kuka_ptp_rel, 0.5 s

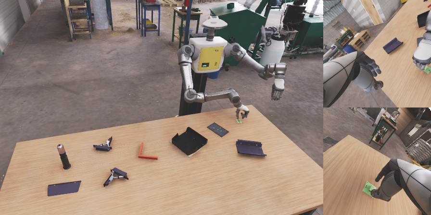R joints 46 15 -60 97 47 -64 1, 551 133 806, 0 0 -100, 26 97 0, 14, tips 15 29 134, 17 73 136, 7 47 80, -11 44 72. L joints 29 52 -10 121 59 -89 18, 611 328 1017, 0 0 -100, -90 43 0, 22, tips 15 -32 134, 25 -70 135, 7 -70 135, -12 -70 132. Torso joints 730. Base. Camera 1694 -943 1892, -77 25 -58, 28 96 4

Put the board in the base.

R: PTP_REL {A1 -0.17, A2 -0.05, A3 -0.12, A4 -0.18, A5 -0.13, A6 0.23, A7 -0.12}
R: GRIP(14.2)
L: GRIP(21.7)
